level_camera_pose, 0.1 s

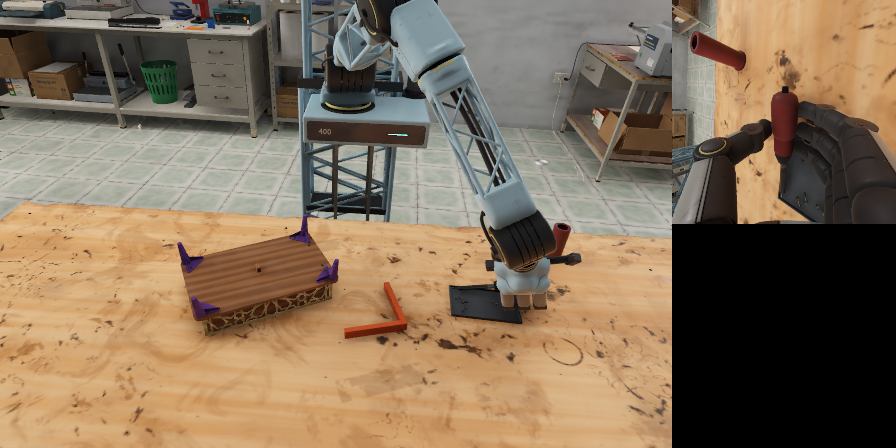R 414 646 740, 36 79 50, -5 55 -83, 29, tips 0 -27 175, 30 25 177, 0 26 177, -30 24 177. Camera 702, 1 56 83, 100 -2 0
R604661435536579550495555417029t500500500i500500500m500500500r500500500

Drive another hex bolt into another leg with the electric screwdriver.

R603661435536579550495555417014t500520492i500488496m500489496r500491498
